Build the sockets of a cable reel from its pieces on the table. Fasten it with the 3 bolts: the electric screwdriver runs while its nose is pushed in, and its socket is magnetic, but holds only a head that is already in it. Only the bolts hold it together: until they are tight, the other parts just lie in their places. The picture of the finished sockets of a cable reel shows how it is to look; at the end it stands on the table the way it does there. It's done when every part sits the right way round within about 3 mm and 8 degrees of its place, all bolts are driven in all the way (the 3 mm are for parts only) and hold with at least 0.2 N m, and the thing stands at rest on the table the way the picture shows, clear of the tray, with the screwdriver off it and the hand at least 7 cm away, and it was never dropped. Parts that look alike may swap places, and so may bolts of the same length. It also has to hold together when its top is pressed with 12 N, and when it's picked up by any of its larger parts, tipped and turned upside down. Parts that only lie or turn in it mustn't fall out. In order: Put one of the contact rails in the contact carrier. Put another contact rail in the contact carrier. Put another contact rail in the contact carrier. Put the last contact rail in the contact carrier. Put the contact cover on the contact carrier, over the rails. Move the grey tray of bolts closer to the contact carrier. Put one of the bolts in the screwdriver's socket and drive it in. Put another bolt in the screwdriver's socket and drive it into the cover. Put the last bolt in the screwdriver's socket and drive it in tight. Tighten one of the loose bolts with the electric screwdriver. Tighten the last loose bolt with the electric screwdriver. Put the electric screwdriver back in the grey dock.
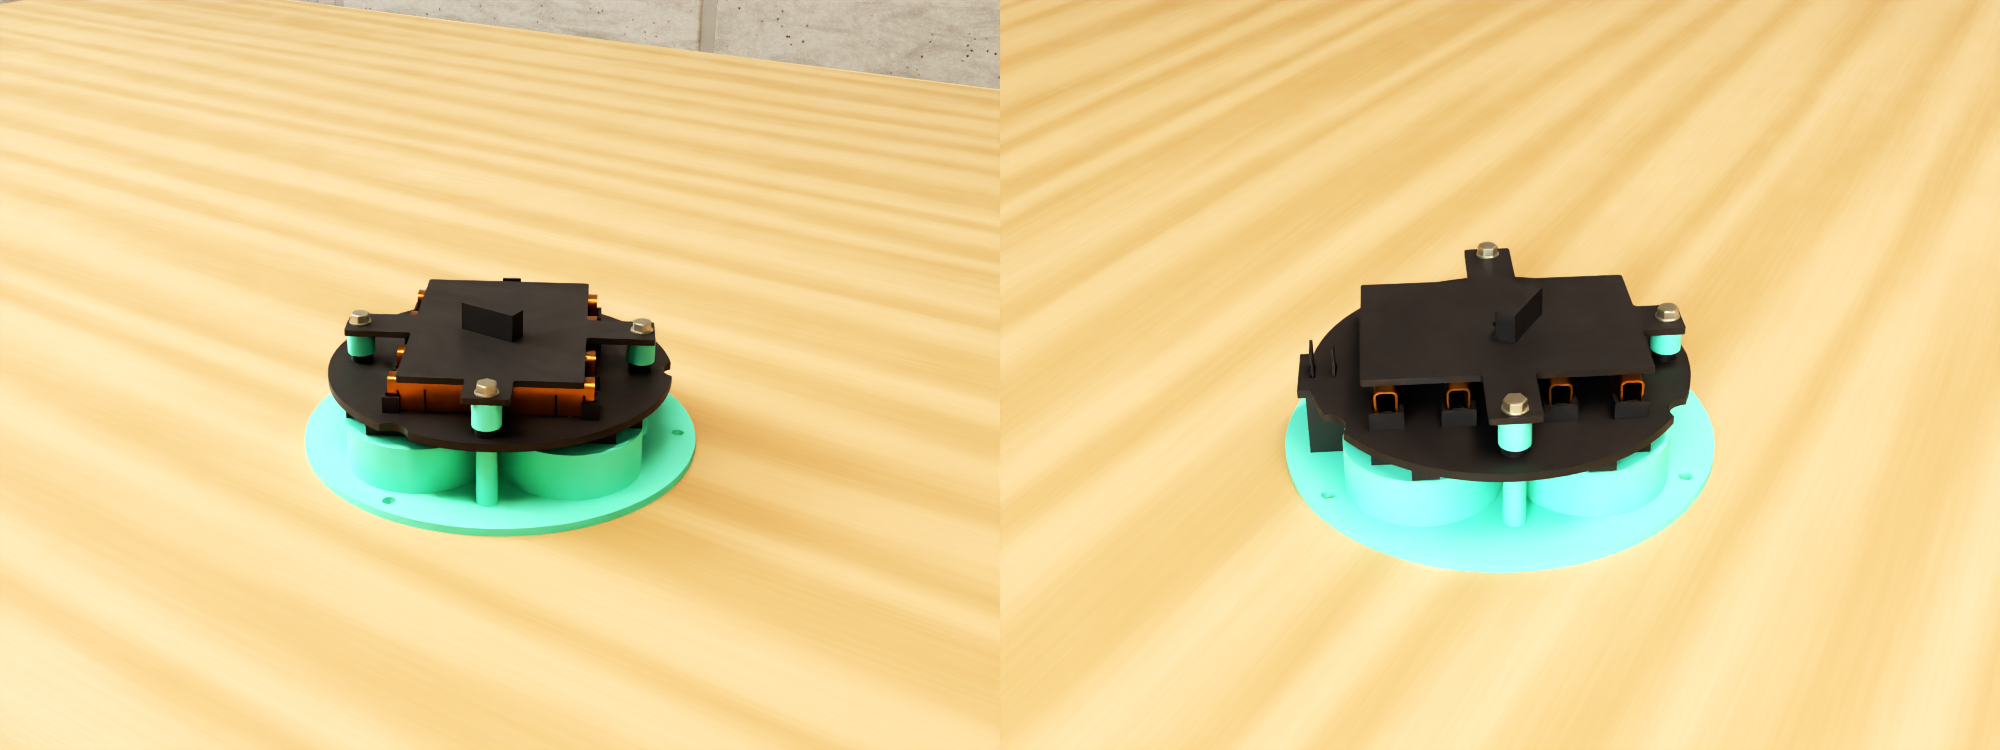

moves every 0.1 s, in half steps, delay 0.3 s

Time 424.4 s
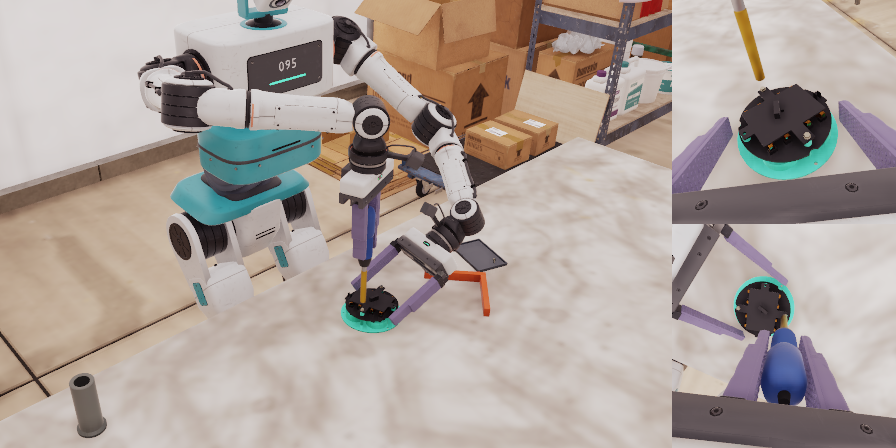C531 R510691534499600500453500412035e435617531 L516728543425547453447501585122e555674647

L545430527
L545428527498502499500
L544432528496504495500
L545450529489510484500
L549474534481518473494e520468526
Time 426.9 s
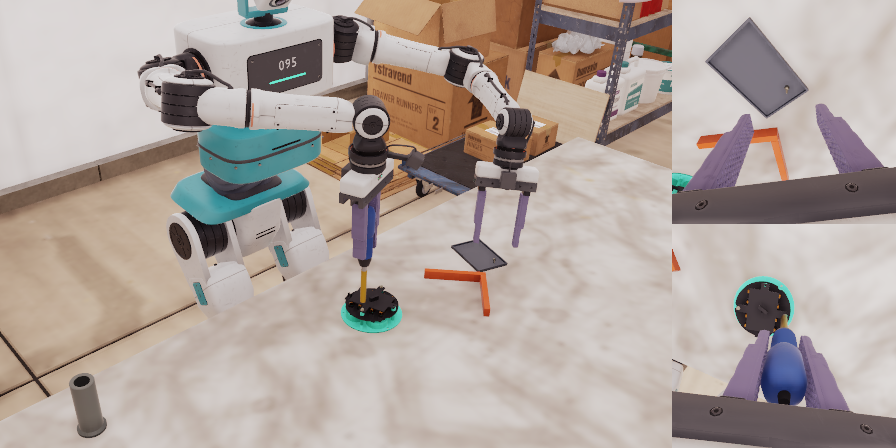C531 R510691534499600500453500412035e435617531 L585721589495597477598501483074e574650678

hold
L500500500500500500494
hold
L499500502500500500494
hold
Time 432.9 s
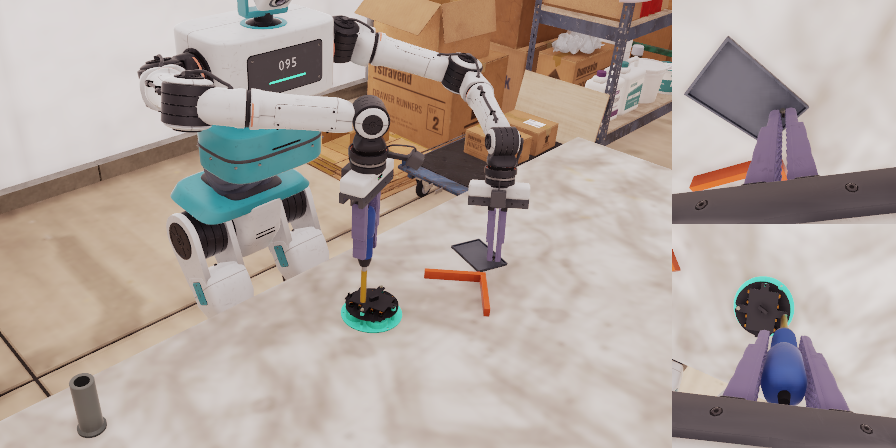C531 R510691534499600500453500412035e435617531 L585732589501598478597494476006e573653678

L492512509
L498512503
L500510500
L500508500
hold
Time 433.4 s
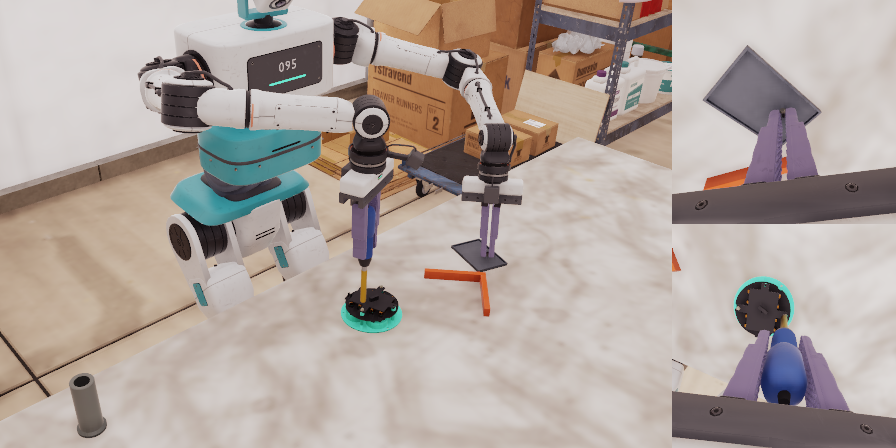C531 R510691534499600500453500412035e435617531 L582732593501598478597494476006e574653682

L500500500498500499515
L500500500498500499506
hold
hold
hold
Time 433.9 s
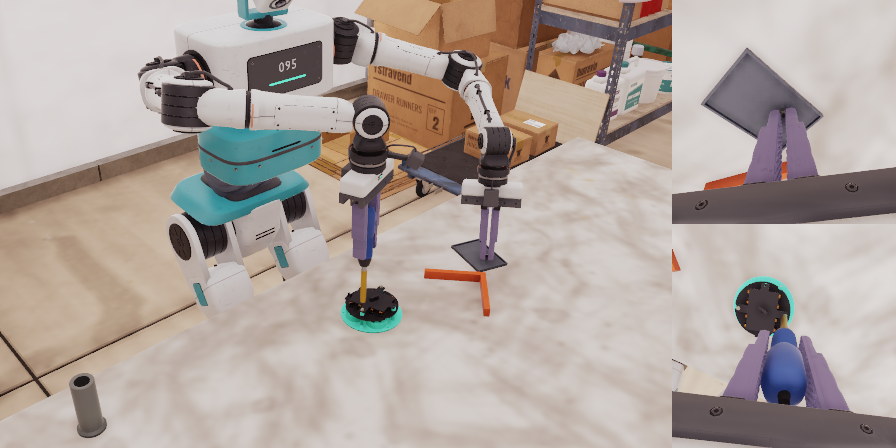C531 R510691534499600500453500412035e435617531 L582733593501598478597494476006e574653682

hold
hold
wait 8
L500494500
L500486500502500501500
L501476498511498502500
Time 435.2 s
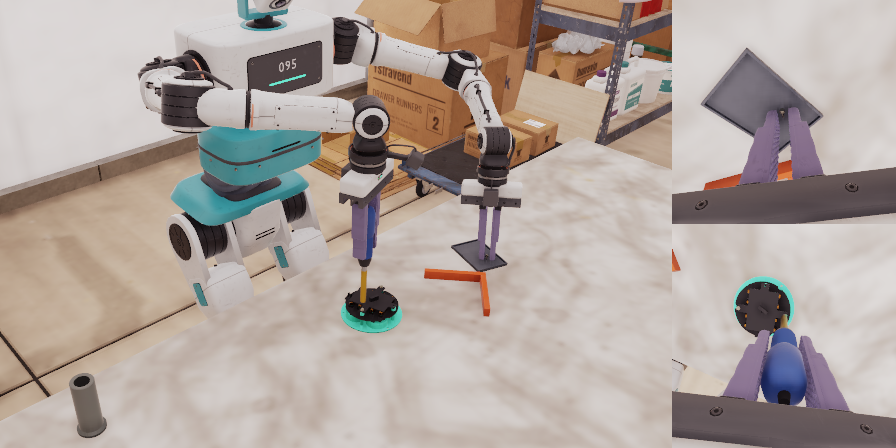C531 R510691534499600500453500412035e435617531 L582733593501597478597493476012e574653682

L500470496523498500510
L499470495529498499500
L498476496531498500500
L499486497521498501500
hold
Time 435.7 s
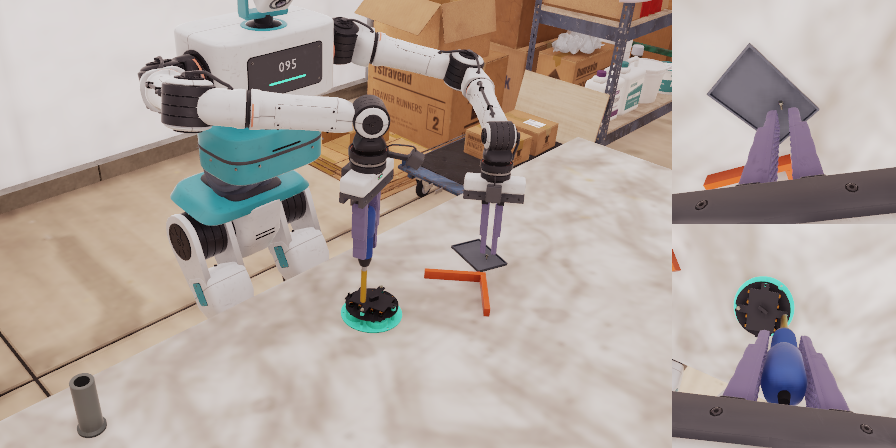C531 R510691534499600500453500412035e435617531 L582728593501599489597496476012e574651676

hold
hold
hold
hold
hold
hold
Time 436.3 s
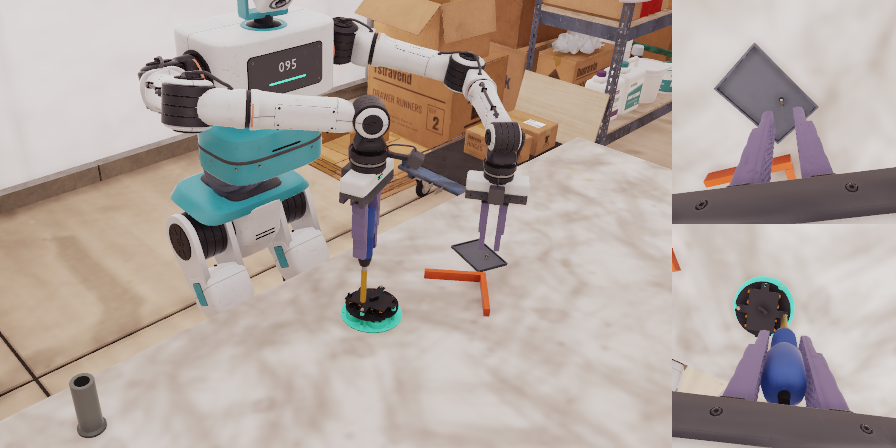C531 R510691534499600500453500412035e435617531 L582725592501600501597499477022e573649666

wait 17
L500500500500500500494
L499506502
L499516502
L499526502500502500494
L500530500
L500528500
L500522500
L501512498
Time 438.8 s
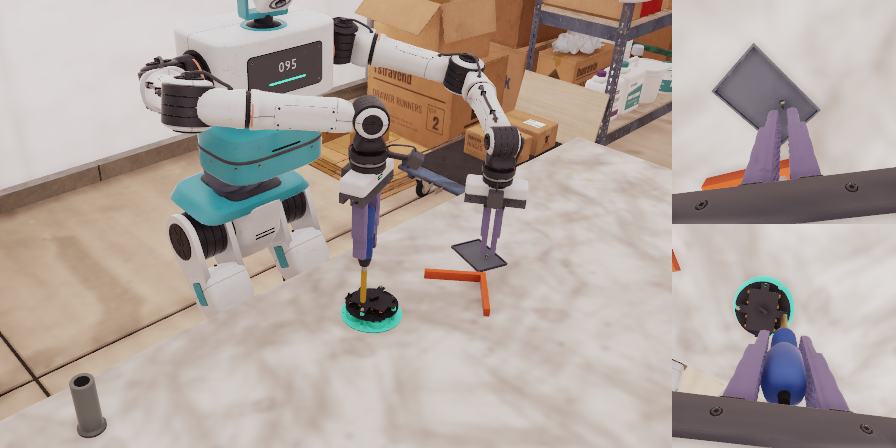C531 R510691534499600500453500412035e435617531 L582728592501600501597499477009e572651666

L500508500
hold
hold
L500500500500500500497
hold
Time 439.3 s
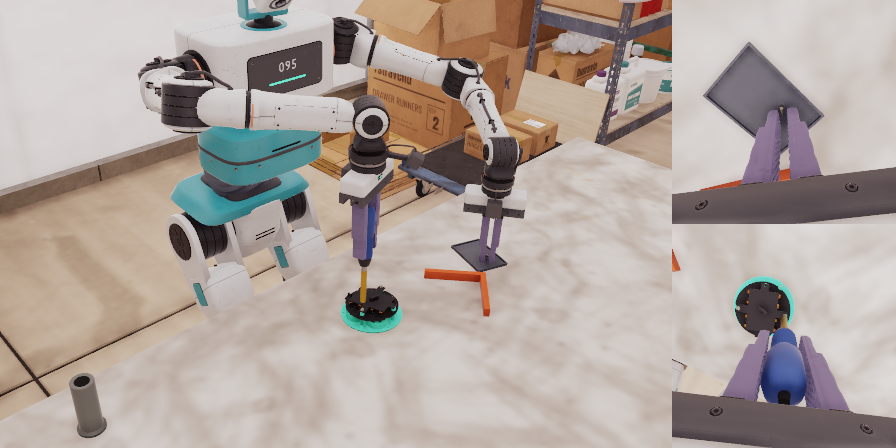C531 R510691534499600500453500412035e435617531 L582734592501600501597499476010e572653665

hold
hold
L500500500500500500497
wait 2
L500500500500500500504
hold
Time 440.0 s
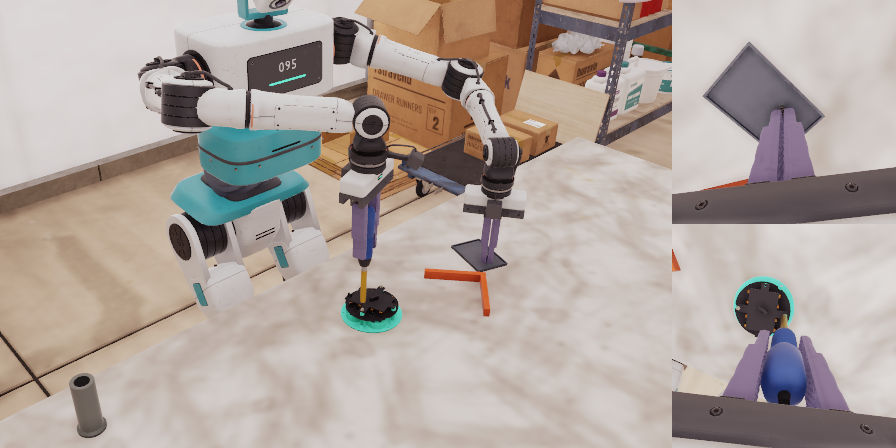C531 R510691534499600500453500412035e435617531 L582734592501600501597499476002e572653665

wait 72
L499500502500500500490
R506492506 L499494502
R514484515 L500486500
R528472531 L498474496498494503500
R545464546 L492466493496484507500e504482505
R557462557498500499500 L486462489493468515500
R562464563 L475464483490454524500
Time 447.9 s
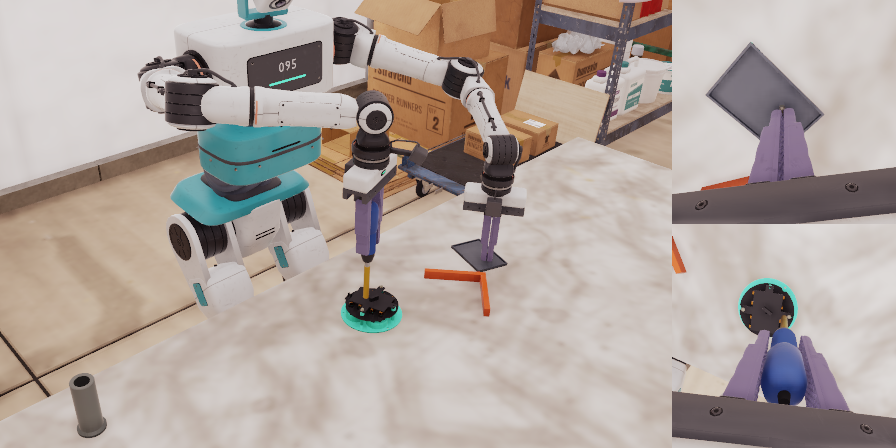C531 R512689536499600500453500412035e436617531 L582732592501600501597500477002e572652666

R563472566 L470468480490444532500
R560480564 L469468477492440537500
R547496549500500500500 L467472473494438541500
R532510533 L465478469498438543500
R517516517 L461488467503440546500e498514503
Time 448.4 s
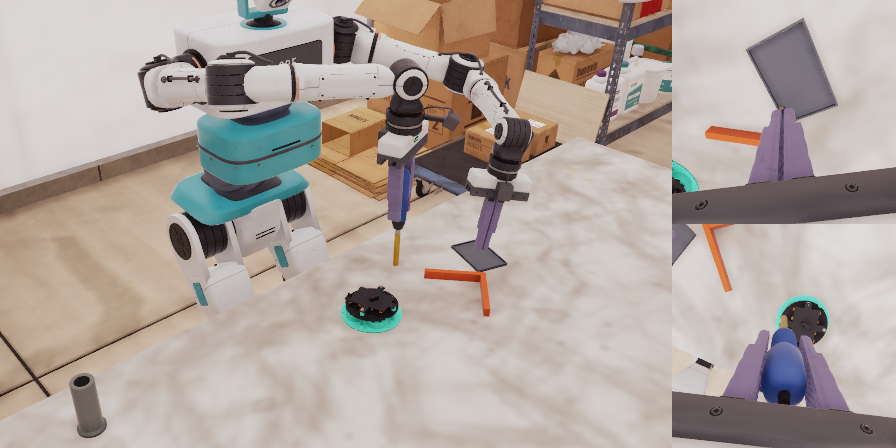C531 R527681551499600499453499412034e452613541 L577723588485598492598516510002e573651668

R506516506e505504503 L460496466506442548500
R500510500 L460502469508444549500
L460504469511448551500
L460506469515450553500
L458504468518454555500
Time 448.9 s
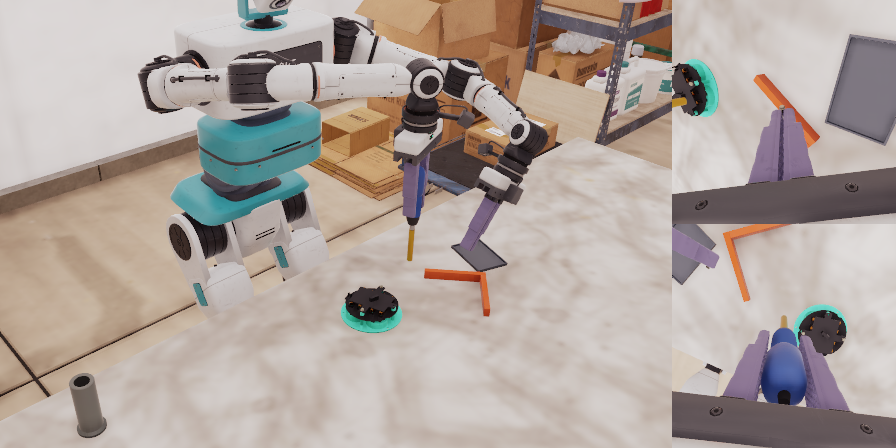C531 R534683559499600499453499412035e460614547 L566718579452583472556553564002e572655669

R500498500 L458504468522458557500
L461504467523460558500
L463502468526464558500
L462502470527468560500
L462502470528472559500
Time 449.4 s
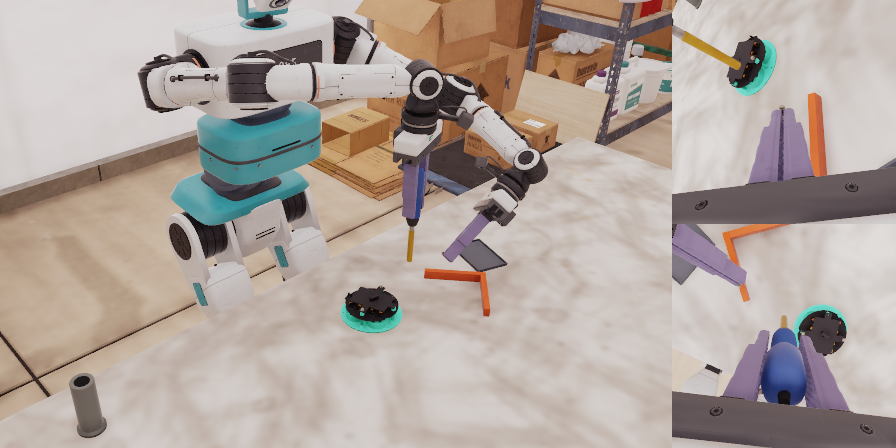C531 R534683559499600499453499412035e460614547 L555719570430558458491551585002e568664665

L462502470527478556500
L462502470523484544500
L459502471516490528500
L465500477508496514500
L475500483
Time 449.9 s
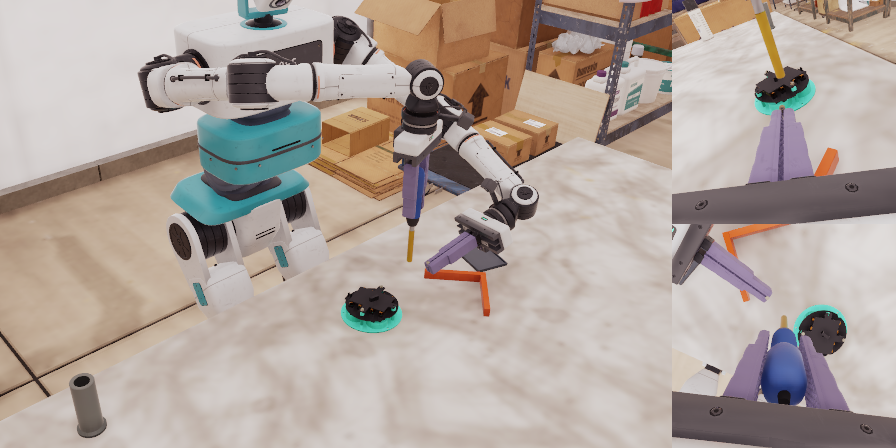C531 R534684559499600499453499412035e460614547 L544720562418528449450510586002e560674656

L489500491
L495500497
hold
hold
hold
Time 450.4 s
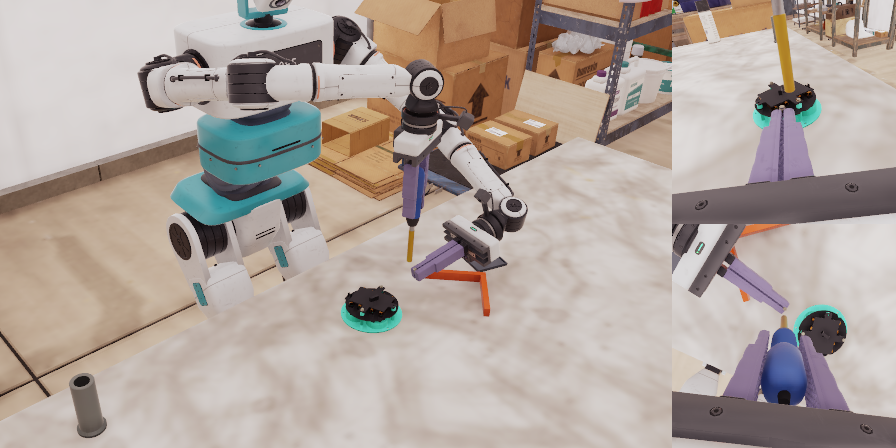C531 R534684559499600499453499412035e460614547 L538720557418523448447501585002e556677652

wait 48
R504502498
R510506495
R514508492
R514506492
R509506496
R503506499
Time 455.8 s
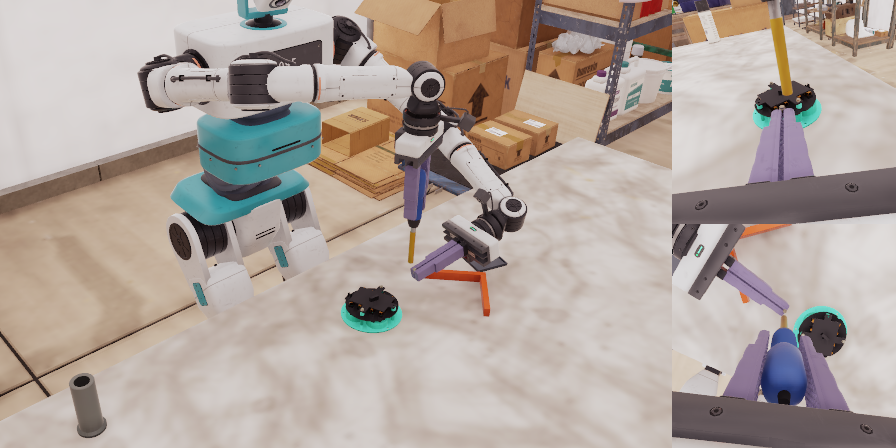C531 R535684558499600499453499412034e461615548 L538720557418523448447501585002e556677652

R500504500
R498504499
hold
R500502500
hold
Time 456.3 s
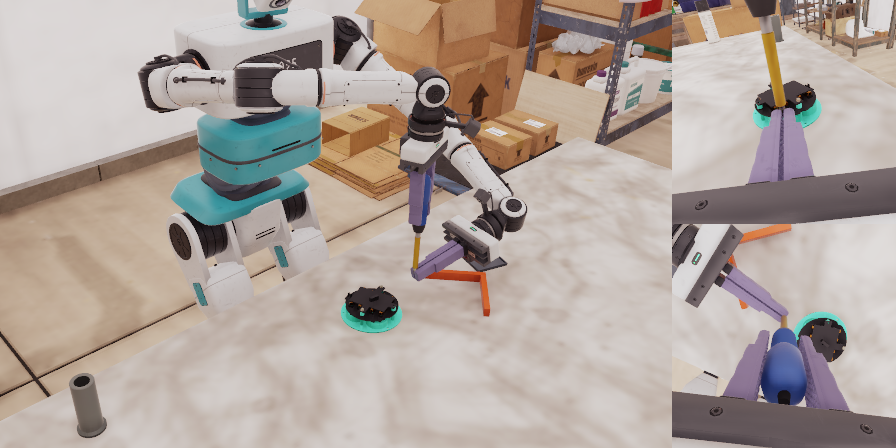C531 R537686557499600499453499412034e463617549 L538720557418523448447501585002e556677652

L500498500
hold
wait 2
L500498500499500502500
hold
hold
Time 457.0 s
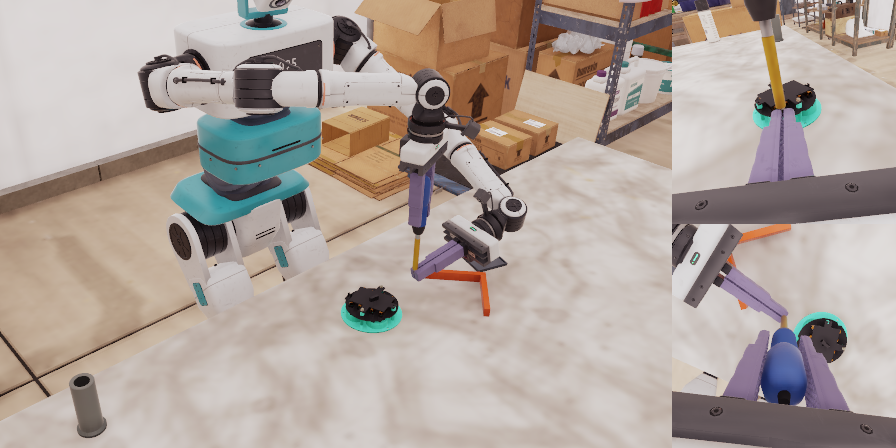C531 R537687557499600499453499412034e463617549 L538720557418523448447501585002e556677652

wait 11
R499500502
R499502502
R499502502500474500500
R500502500500436500500
R500500500500412500500
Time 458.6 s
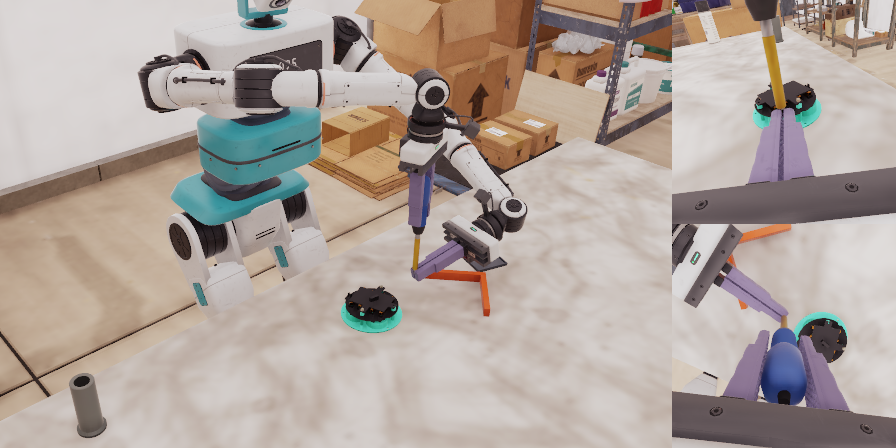C531 R537687557499600499453499412034e463617549 L538720557417522448447501585002e556677652

R500500500500406500500
R500502500500404500500
R500502500502404501500
R500502500502456501500
R500500500501534498500
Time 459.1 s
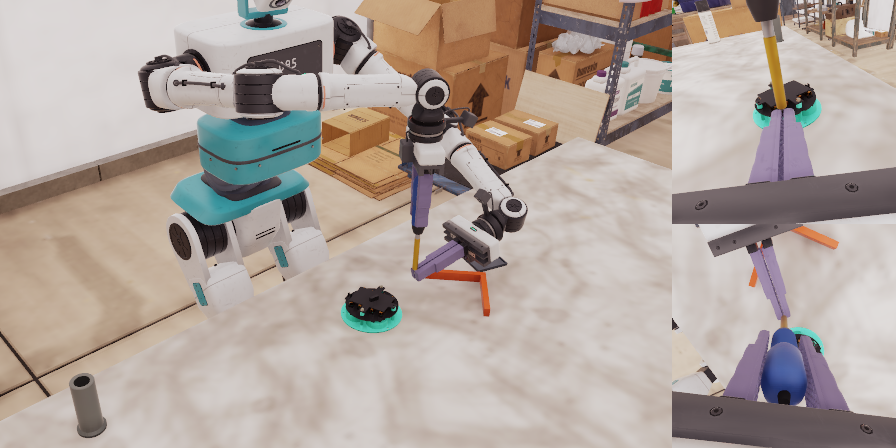C531 R538687557500600499520499402035e463619548 L538720557418523448447501585002e556677652

R499500502501580498500
R500500500500592500500
R502500501500568500500
R502500501500528500500
hold
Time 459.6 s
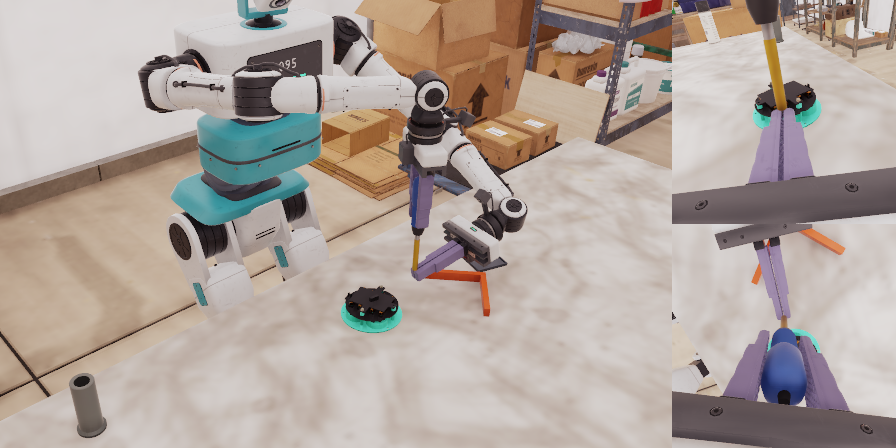C531 R537688557500600499520499402034e462619547 L538720557417522448447501585002e556677652

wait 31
L500498500500500500540
L500500500500500500540
L500500500500500500540
L498500499500500500540
L500500500500500500540
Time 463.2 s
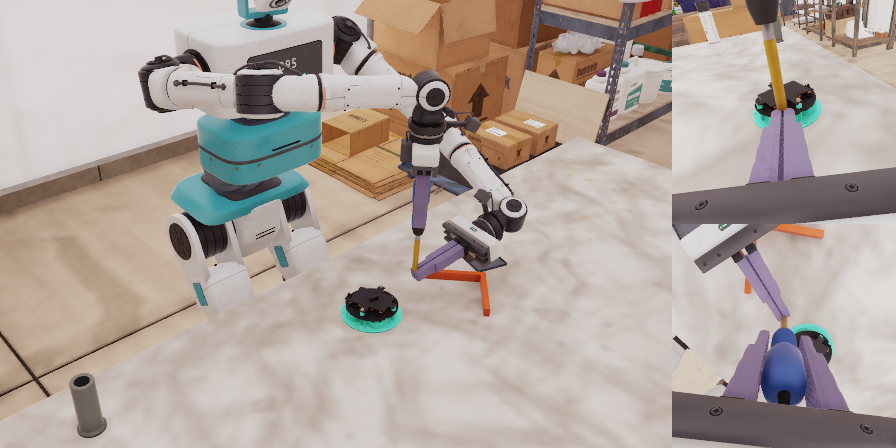C531 R537688557499600499490499401034e463619548 L538720557418523448447501585002e556677652

L501502503500500500540
L499500502500500500540
L500500500500500500540
L500500500500500500540
L500500500500500500534
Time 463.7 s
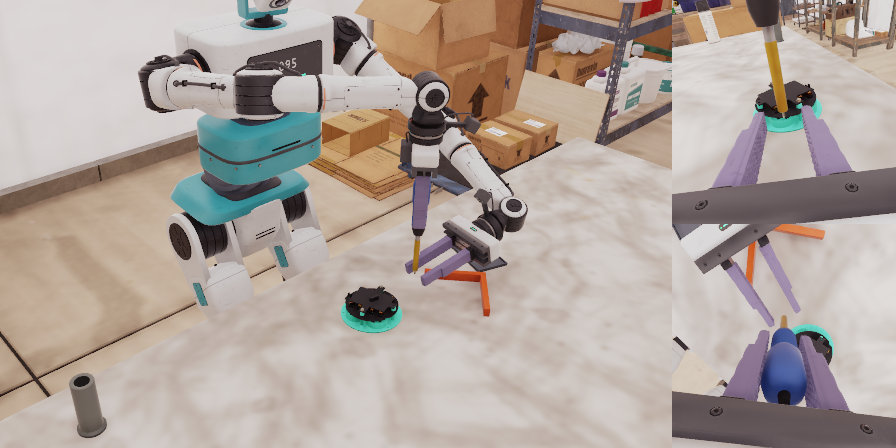C531 R538688557500600499490499401034e463619548 L538720557417523448447501585050e556677652

hold
hold
hold
hold
hold
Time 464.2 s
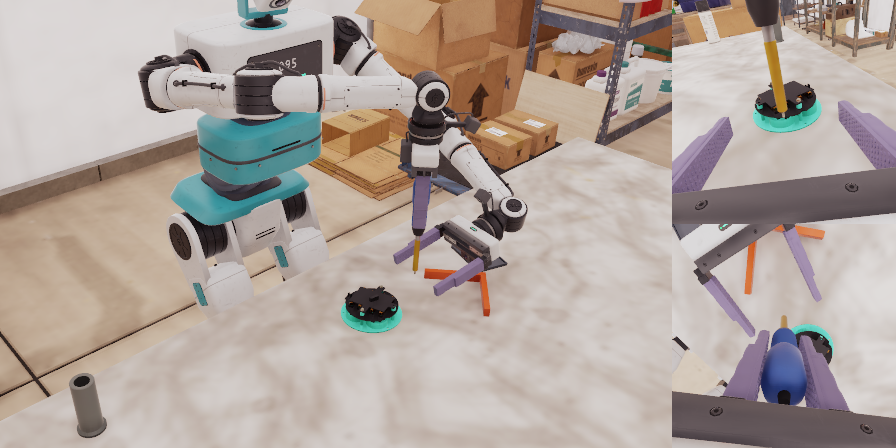C531 R538688557500600499490499401034e463619548 L538720557418523448447501585124e556677652

R500496500 L493502496501500498503
R498494499500502500500 L485504491502500497500e506496506
R496492495500504500500e496488500 L471510483505500491500
R490490489500506500500 L456514472508500486500
R483494478500512500500 L444518464510500483503
R473502467500520500500 L441520462513500482495
R467506457500526500500 L444520464513500482500
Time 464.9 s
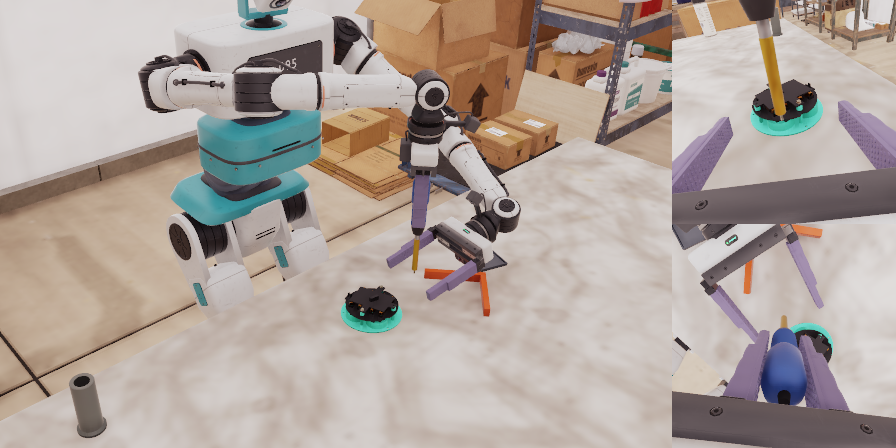C531 R537687557500600499488499401035e462618548 L534721555418526449447501585124e557676653

R463508452500530500500 L450520467509500485491
R462510454500530500500 L462518475506498490500
R462512458500526500500 L474516482504498493500
R470510468500520500500 L483514490
R481504477500514500500 L490510494
